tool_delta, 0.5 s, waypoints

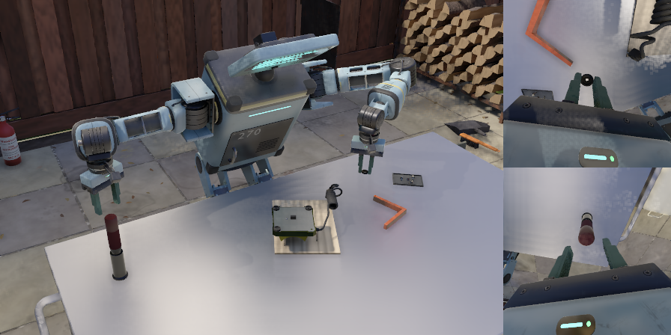R -413 904 1294, 1 100 0, -60 1 -80, 56. L 400 1034 1692, 0 100 0, -96 0 30, 22. Base. Camera 1170, 0 52 86, 100 0 0

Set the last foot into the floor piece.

R500500500 L693553483500501549478 B500500500
